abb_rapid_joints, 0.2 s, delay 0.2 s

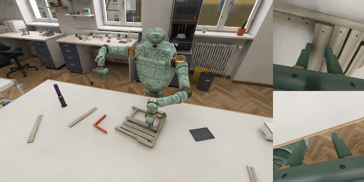R joints 101 82 -90 120 -125 108 -6, 412 -389 153, 0 1 -100, 18 -98 -1, 58. L joints 76 32 -63 72 104 -116 -13, 602 243 55, 0 0 -100, 100 7 0, 33. Torso joints 247. Base. Camera 1193 487 823, -69 -43 -58, -53 85 0
T_ROB_R: MoveAbsJ [101.4,81.9,-90.4,120.4,-125.0,108.0,-6.1], vmax, fine, tool0;
T_ROB_R: g_MoveTo 57.6;
T_ROB_L: MoveAbsJ [75.5,31.8,-63.0,72.3,104.1,-115.9,-13.0], vmax, fine, tool0;
T_ROB_L: g_MoveTo 32.6;
Set_torso [247.4];
Set_base [0.0,0.0,0.0];

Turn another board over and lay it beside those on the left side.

T_ROB_L: MoveAbsJ [74.6,31.4,-63.1,71.7,102.3,-114.6,-14.0], vmax, fine, tool0;
T_ROB_L: g_MoveTo 22.6;
Set_base [0.0,-0.2,0.0];
